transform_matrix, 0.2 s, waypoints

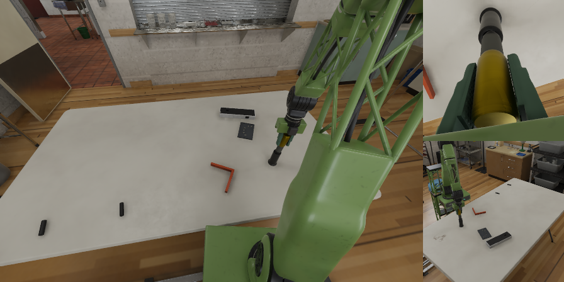R 536 -129 160, -12 2 -99, -2 -100 -1, 34. Base. Head 2 48. Camera 19 197 747, 67 2 -74, 3 -100 0
matrix: 0.992 -0.020 -0.125 0.536 -0.019 -1.000 0.016 -0.129 -0.125 -0.014 -0.992 0.160; gripper: 0.034
base: 0.000 0.000 0.000
head: 0.034 0.836

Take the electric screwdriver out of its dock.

matrix: 0.992 -0.020 -0.125 0.536 -0.019 -1.000 0.008 -0.129 -0.125 -0.006 -0.992 0.162; gripper: 0.000
